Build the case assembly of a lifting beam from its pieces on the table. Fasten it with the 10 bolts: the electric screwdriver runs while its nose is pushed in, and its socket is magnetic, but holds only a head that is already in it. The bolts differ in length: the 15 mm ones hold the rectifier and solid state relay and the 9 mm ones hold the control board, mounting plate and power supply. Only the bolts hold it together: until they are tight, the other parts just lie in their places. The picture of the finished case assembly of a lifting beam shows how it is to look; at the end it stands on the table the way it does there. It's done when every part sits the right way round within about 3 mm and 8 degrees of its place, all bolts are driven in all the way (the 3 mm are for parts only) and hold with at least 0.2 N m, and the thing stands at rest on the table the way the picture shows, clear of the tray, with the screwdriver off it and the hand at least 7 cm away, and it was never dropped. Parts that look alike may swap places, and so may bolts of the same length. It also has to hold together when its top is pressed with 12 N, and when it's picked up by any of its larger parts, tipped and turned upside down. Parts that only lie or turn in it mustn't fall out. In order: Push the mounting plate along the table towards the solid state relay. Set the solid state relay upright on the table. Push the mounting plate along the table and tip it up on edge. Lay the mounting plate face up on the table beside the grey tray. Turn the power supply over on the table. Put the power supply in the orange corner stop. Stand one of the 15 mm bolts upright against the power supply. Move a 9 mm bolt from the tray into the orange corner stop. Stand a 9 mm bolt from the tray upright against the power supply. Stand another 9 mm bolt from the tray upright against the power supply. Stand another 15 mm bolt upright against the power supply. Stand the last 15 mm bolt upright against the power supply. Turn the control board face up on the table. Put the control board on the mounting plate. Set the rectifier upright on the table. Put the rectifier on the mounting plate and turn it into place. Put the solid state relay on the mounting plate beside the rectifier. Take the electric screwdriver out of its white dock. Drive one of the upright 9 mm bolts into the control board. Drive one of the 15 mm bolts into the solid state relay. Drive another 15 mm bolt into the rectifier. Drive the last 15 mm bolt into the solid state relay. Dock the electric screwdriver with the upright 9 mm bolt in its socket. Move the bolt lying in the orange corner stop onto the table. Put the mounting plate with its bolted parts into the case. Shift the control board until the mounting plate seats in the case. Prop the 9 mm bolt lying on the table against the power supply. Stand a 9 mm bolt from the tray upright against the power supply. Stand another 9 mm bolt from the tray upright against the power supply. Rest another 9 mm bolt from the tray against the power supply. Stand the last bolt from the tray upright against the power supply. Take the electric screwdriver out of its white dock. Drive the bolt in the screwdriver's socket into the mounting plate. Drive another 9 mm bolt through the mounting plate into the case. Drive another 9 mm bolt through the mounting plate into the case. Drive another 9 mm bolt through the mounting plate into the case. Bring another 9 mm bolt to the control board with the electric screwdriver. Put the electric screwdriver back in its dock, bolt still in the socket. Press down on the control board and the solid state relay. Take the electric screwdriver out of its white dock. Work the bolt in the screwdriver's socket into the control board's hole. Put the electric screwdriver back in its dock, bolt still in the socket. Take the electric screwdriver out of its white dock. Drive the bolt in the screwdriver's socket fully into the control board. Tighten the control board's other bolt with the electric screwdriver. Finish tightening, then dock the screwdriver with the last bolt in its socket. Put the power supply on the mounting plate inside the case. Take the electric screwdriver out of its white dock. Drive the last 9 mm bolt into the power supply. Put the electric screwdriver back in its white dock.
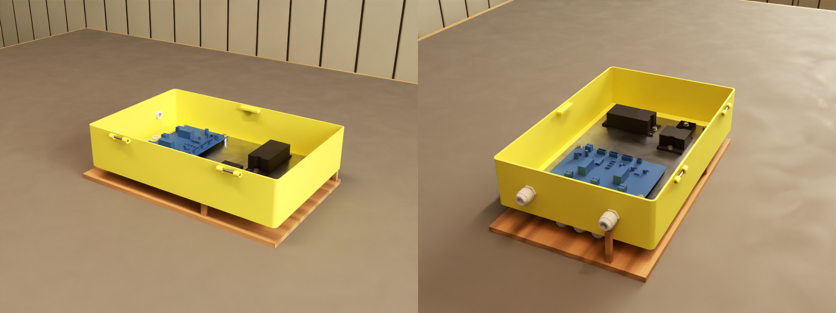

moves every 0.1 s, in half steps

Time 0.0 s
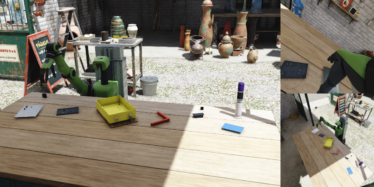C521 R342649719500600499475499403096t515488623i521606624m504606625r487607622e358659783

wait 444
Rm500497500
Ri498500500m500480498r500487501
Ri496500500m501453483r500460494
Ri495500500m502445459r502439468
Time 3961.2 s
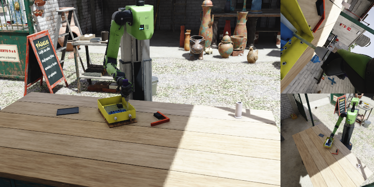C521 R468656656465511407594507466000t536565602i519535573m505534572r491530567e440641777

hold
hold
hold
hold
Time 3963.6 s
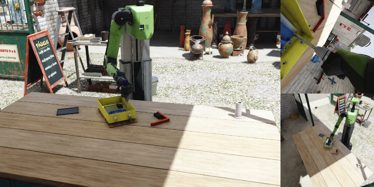C521 R468656656465511407594507466000t537565602i519535573m505534572r491530567e440641777

hold
hold
Rt497509495
hold
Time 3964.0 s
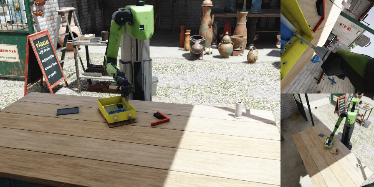C521 R468656656465511407594507466000t537565602i520535573m505534572r491530567e440641777

hold
hold
R497504499498498501500
R496504500497498499500
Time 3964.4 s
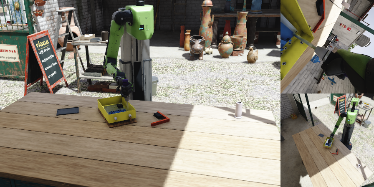C521 R468656656465511407594507466000t537565602i519535573m505534572r491530567e440641778

R494504501497498499500r499513485
R495504503497498499500i502510481
R495504503496498500500
R495504503495498498500
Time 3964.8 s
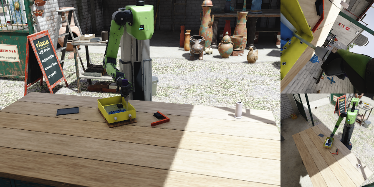C521 R468656656466510406594505466000t537565602i519535573m505534572r491530567e439641778

R495504503
R495504504496498500500
R494504505495496498500
R494504505495496498500
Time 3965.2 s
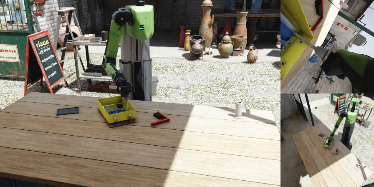C521 R467656657467509406594502467000t537565602i519535573m505534572r491530567e438641779

R493504508495496498500
R493504508495496498500
R493504508495496498500
hold
